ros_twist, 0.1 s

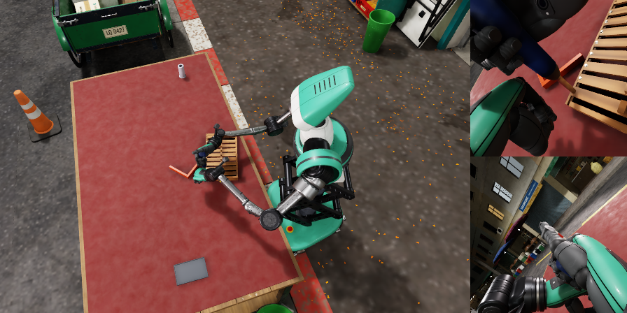R 579 106 217, -22 97 8, 97 21 8, 0, tips 67 94 80, 21 44 81, 5 37 76, -12 35 70, -28 43 74. L 593 108 62, 0 -1 -100, -84 54 0, 0, tips 21 -44 80, 17 -47 124, 6 -43 74, -9 -40 66, -23 -39 60. Base. Camera 374 983 1579, 3 -56 -83, -100 -3 -2

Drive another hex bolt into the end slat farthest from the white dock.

right_twist: {linear: {x: 0.000, y: 0.000, z: 0.000}, angular: {x: 0.00, y: 0.00, z: 0.00}}
right_gripper: {position: 0.000}
right_thumb: {thumb_x: 0.000, thumb_y: 0.000, thumb_z: 0.000}
right_index: {index_x: 0.000, index_y: 0.000, index_z: 0.000}
right_middle: {middle_x: 0.000, middle_y: 0.000, middle_z: 0.000}
right_ring: {ring_x: 0.000, ring_y: 0.000, ring_z: 0.000}
right_little: {little_x: 0.000, little_y: 0.000, little_z: 0.000}
left_twist: {linear: {x: 0.000, y: 0.000, z: 0.000}, angular: {x: 0.00, y: 0.00, z: 0.00}}
left_gripper: {position: 0.000}
left_thumb: {thumb_x: 0.000, thumb_y: 0.000, thumb_z: 0.000}
left_index: {index_x: 0.000, index_y: 0.000, index_z: 0.000}
left_middle: {middle_x: 0.000, middle_y: 0.000, middle_z: 0.000}
left_ring: {ring_x: 0.000, ring_y: 0.000, ring_z: 0.000}
left_little: {little_x: 0.000, little_y: 0.000, little_z: 0.000}
cmd_vel: {linear: {x: 0.000, y: 0.000}, angular: {z: 0.00}}
